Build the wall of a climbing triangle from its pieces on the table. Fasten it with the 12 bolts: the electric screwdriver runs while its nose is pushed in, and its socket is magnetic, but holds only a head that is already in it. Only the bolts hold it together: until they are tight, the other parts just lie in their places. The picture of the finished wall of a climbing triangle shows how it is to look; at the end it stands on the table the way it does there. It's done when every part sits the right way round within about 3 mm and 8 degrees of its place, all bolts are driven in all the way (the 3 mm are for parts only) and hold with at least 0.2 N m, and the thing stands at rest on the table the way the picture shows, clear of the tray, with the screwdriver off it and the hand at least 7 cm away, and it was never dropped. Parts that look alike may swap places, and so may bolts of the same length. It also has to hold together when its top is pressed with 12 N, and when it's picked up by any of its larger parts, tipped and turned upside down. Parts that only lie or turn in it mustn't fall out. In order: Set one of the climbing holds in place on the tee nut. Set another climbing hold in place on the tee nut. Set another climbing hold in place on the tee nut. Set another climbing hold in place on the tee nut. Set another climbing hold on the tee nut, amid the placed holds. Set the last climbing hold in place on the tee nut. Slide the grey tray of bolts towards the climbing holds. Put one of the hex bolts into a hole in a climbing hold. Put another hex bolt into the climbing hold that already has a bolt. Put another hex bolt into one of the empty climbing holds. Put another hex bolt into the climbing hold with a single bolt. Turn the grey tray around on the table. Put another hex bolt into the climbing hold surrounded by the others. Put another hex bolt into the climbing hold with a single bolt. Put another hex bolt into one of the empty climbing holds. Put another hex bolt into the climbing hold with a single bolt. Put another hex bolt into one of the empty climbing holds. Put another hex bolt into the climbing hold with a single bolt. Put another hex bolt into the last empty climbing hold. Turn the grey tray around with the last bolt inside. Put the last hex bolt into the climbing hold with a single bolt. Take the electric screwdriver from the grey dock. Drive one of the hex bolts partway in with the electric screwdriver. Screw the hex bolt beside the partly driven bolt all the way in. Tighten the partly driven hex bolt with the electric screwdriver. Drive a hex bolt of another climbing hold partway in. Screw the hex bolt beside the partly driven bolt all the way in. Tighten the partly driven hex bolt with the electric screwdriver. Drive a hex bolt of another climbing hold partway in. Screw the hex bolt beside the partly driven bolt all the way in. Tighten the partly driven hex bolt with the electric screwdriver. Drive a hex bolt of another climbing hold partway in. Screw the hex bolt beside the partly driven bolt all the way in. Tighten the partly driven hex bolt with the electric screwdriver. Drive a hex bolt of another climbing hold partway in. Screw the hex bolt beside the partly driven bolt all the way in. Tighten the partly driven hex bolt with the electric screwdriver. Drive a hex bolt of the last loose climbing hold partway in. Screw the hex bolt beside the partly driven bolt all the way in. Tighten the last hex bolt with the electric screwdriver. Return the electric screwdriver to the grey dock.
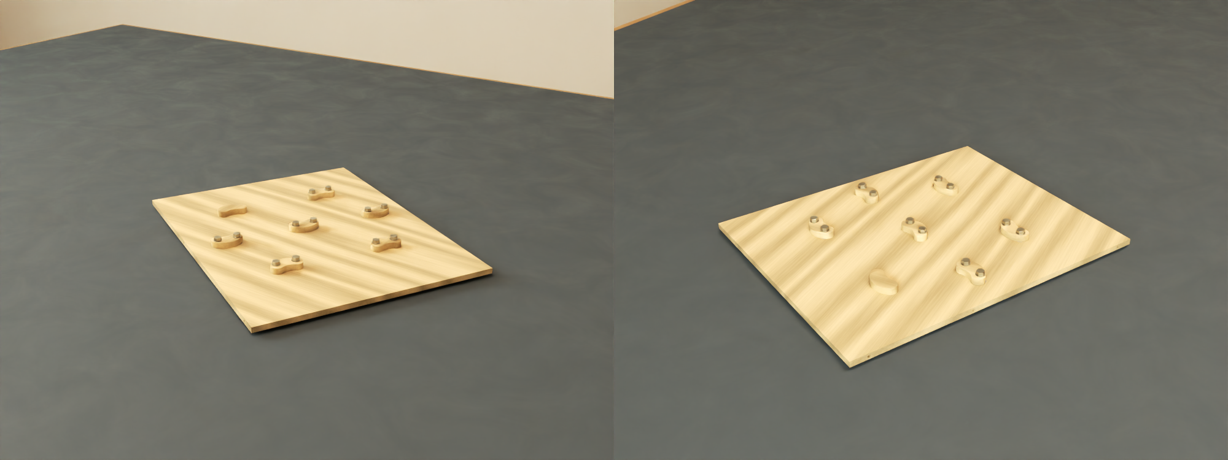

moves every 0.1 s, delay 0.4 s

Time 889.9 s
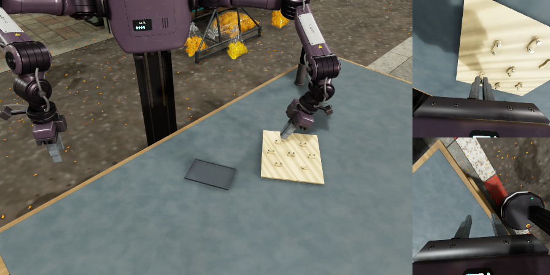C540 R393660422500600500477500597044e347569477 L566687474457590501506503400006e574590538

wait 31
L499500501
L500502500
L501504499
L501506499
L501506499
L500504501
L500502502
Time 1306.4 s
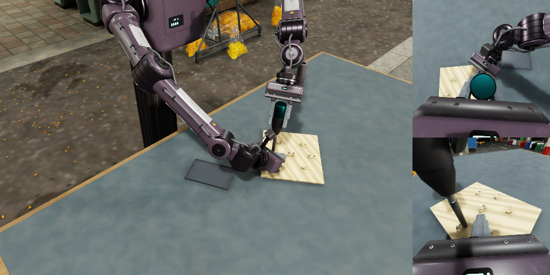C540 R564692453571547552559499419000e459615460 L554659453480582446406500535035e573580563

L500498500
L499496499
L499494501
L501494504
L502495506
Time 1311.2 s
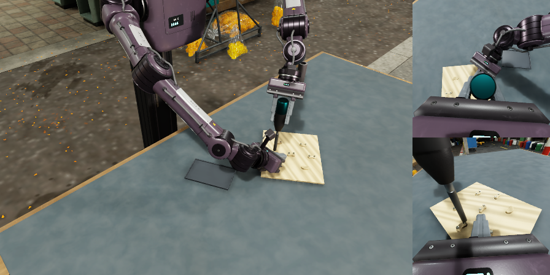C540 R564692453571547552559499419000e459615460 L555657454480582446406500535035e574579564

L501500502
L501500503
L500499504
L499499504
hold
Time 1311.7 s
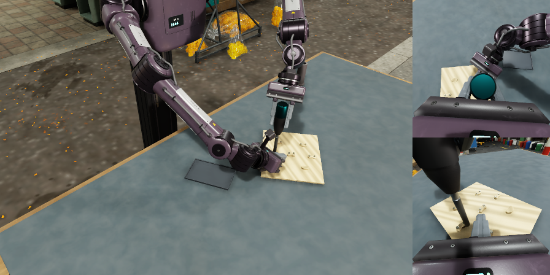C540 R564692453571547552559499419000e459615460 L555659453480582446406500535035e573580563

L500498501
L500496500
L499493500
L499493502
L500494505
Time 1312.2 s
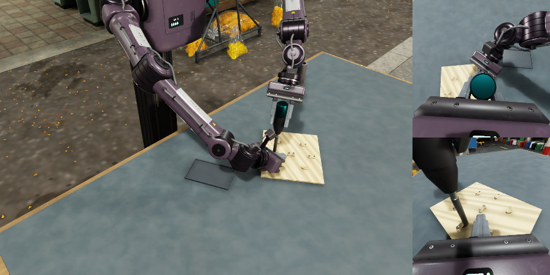C540 R564692453571547552559499419000e459615460 L555659454480582446406500535035e574580564

L501495506
L500495506
hold
hold
hold
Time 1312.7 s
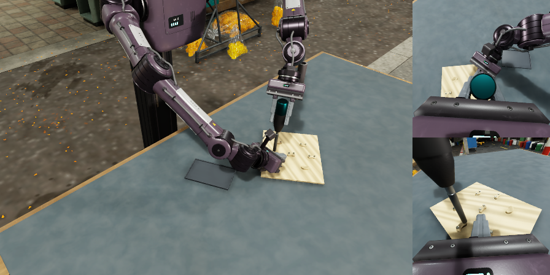C540 R564692453571547552559499419000e459615460 L555657455480582446406500535035e574579565

hold
hold
hold
hold
hold
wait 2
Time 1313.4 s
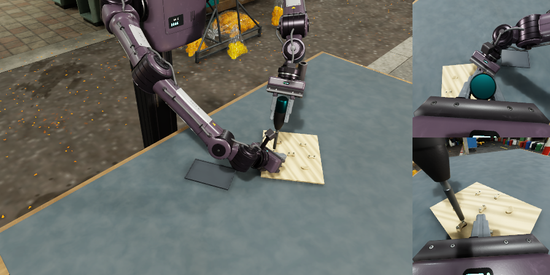C540 R564692453571547552559499419000e459615460 L555656456480582446406500535035e575579566

hold
hold
hold
hold
hold
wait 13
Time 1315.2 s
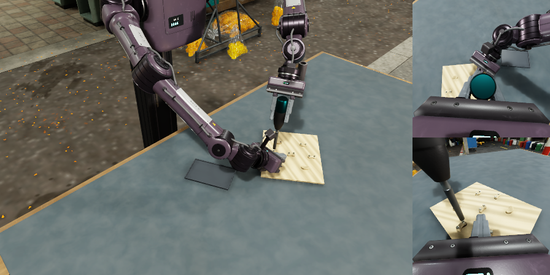C540 R564692453571547552559499419000e459615460 L555656456480582446406500535035e575579566

hold
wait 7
L499500500
L499502498
L499503498
L500502500
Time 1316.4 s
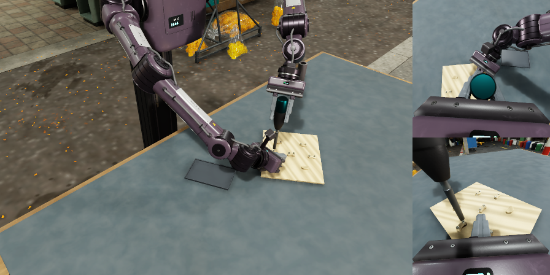C540 R564692453571547552559499419000e459615460 L555656456480582446406500535035e575579566

L500501501
L500502501
L500502501
L500501501
hold
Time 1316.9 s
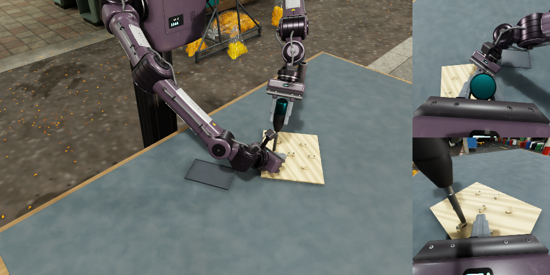C540 R564692453571547552559499420000e459615460 L555658455480582446406500535035e574580565

L500501502
hold
L500500502
hold
hold
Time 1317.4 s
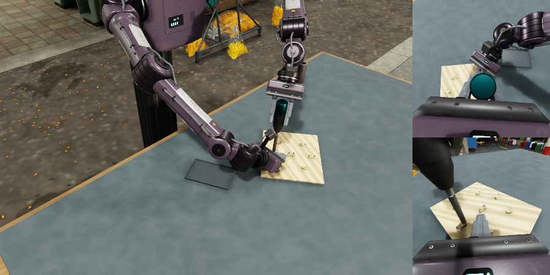C540 R564692453571547552559499419000e459615460 L555658455480582446406500535035e574580565

L500501501
hold
hold
L499501500
hold
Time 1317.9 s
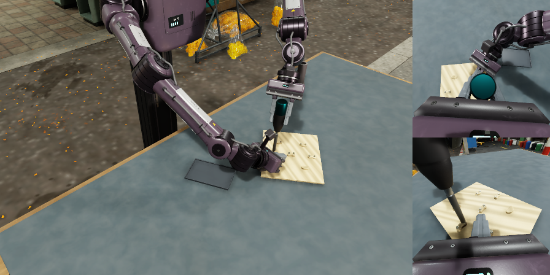C540 R564692453571547552559499419000e459615460 L555658456480582447406500535035e574580566

hold
hold
hold
hold
hold
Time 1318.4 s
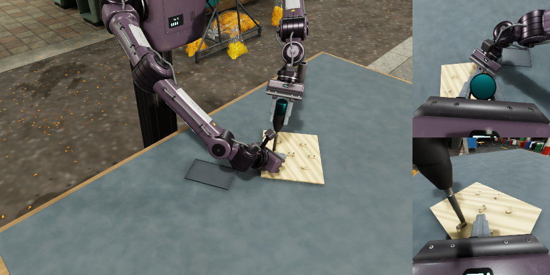C540 R564692453571547552559499419000e459615460 L555658456480582447406500535035e574580566

hold
hold
hold
hold
hold
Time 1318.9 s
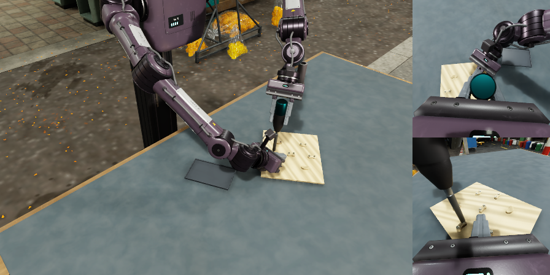C540 R564692453571547552559499419000e459615460 L555658456480582447406500535035e574580566

hold
hold
hold
hold
hold
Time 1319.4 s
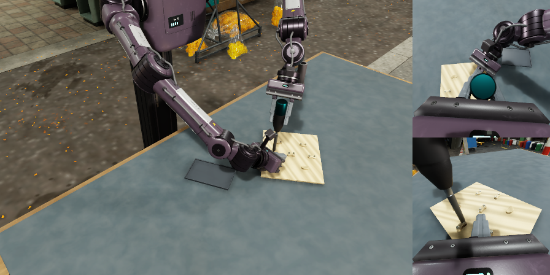C540 R564692453571547552559499419000e459615460 L555659456480582447406500535035e574580565

hold
hold
hold
hold
hold
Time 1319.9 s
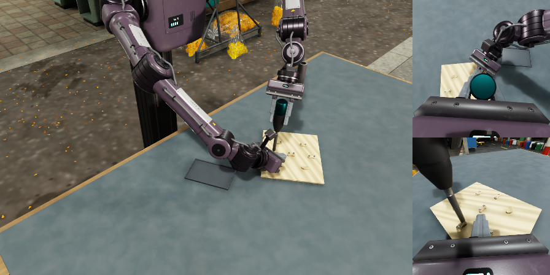C540 R564692453571547552559499419000e459615460 L555659456480583447406500535035e574580565

hold
hold
hold
hold
hold
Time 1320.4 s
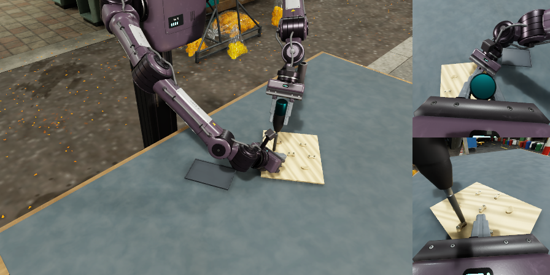C540 R564692453571547552559499419000e459615460 L555659456480583447406500535035e574580565

hold
L500499500
L500497500
L500495500
L499493499
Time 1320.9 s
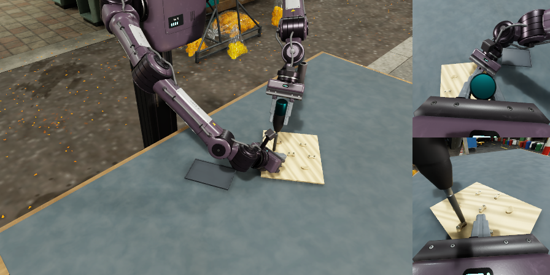C540 R564692453571547552559499419000e459615460 L555659456480583447406500535035e574580565

L499492500
L499493501
hold
L500498501
hold
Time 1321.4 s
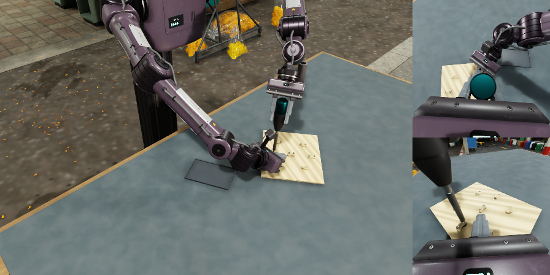C540 R564692453571547552559499419000e459615460 L555657456480582446406500535035e575579566

hold
hold
hold
hold
hold
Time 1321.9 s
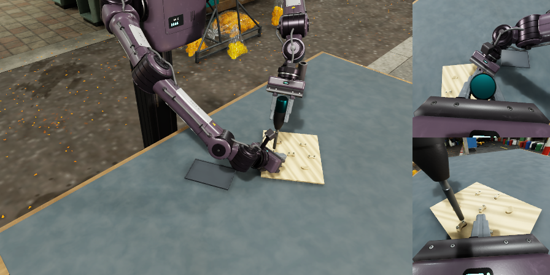C540 R564692453571547552559499419000e459615460 L555656456480582446406500535035e575579566

hold
hold
hold
hold
hold
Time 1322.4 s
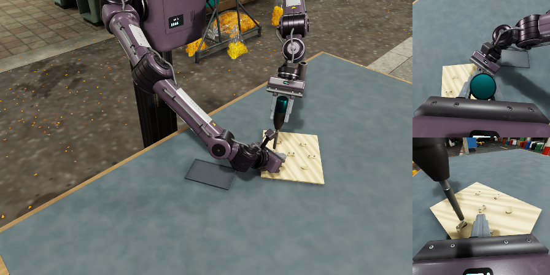C540 R564692453571547552559499419000e459615460 L555656456480582446406500535035e575579566

hold
hold
hold
hold
hold
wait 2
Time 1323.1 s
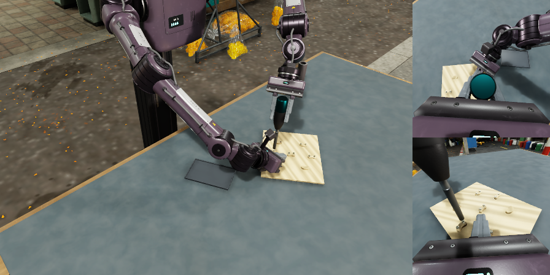C540 R564692453571547552559499419000e459615460 L555656456480582446406500535035e575579566

hold
hold
hold
hold
hold
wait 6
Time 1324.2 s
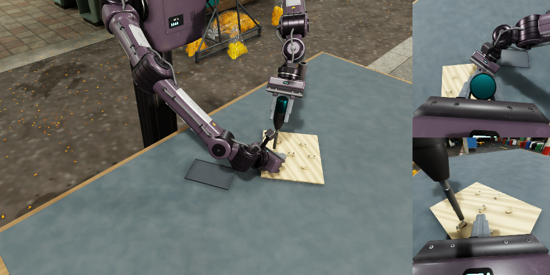C540 R564692453571547552559499419000e459615460 L555656456480582446406500535035e575579566

hold
hold
L499500497
L499501494
L499501493
L499502494
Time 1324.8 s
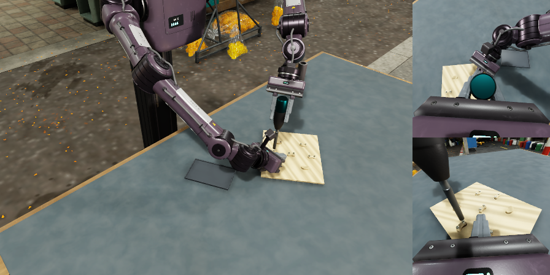C540 R564692453571547552559499419000e459615460 L555656456480582446406500535035e575579566

L499503497e496501493
L499505500
L500503501
L500502502
L500501503
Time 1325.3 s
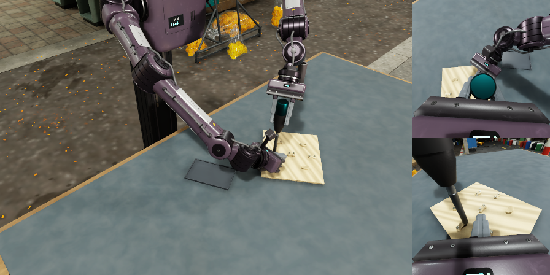C540 R564692453571547552559499419000e459615460 L555657453480582447406500535035e573580563

L499500504
L500499503
L501498502
hold
hold
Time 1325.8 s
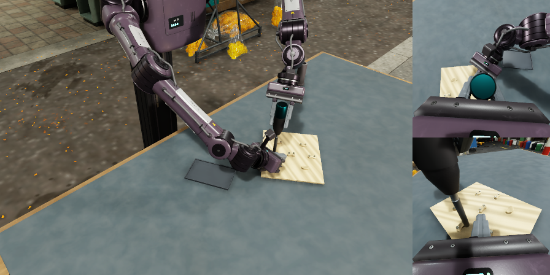C540 R564692453571547552559499419000e458615460 L555659453480582446406500535035e573580563

L499496500
L499494500
L499493503
L500494506
L501494507
